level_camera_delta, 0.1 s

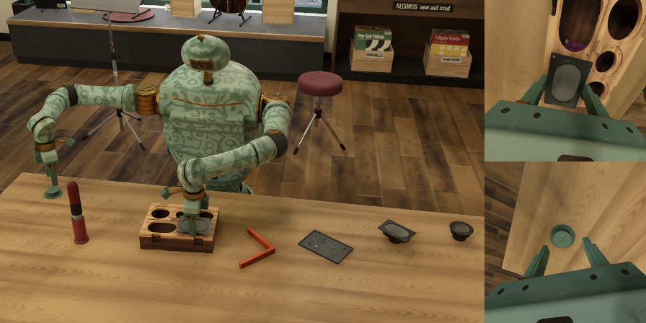R -672 1016 1631, 0 100 0, 52 0 -85, 64. L -141 1007 1355, -3 99 16, 9 -15 98, 68. Base. Camera 1089, 0 50 87, 100 -1 0

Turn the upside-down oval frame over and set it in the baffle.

L501501500496500499490 B500500500
